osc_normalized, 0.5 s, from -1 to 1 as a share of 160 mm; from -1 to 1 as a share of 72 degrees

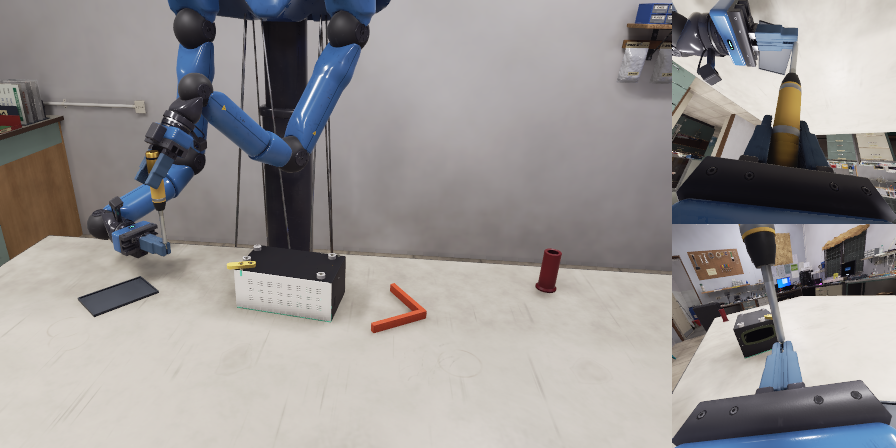R 521 -167 99, 43 90 -3, 90 -43 0, 3. L 540 -170 273, 52 -36 -78, 58 82 1, 34. Base. Camera 1505 341 609, -91 -10 -39, -11 99 1

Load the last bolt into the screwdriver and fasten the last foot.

[0.000, 0.004, -0.003, 0.043, -0.015, -0.002, 0.88, 0.001, 0.004, -0.027, -0.003, 0.002, 0.000, 0.48, 0.000, 0.000, 0.000]
